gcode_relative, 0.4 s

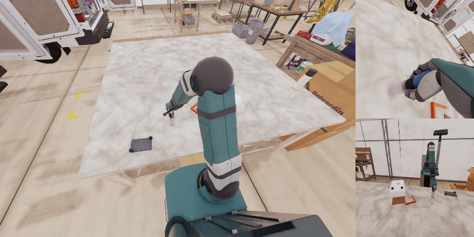R 547 117 129, -6 -8 -99, 95 29 -8, 30, tips 16 25 125, 24 70 126, 6 70 125. Base. Camera 13 161 801, 59 -10 -80, -17 -99 0

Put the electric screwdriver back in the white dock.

G91 G1 X0.0 Y0.0 Z0.0 A0.0 B0.0 C0.0 S44.6
M100 (thumb) 0.0 -8.6 0.2
M100 (index) -0.1 5.6 0.3
M100 (middle) 0.0 7.1 0.3
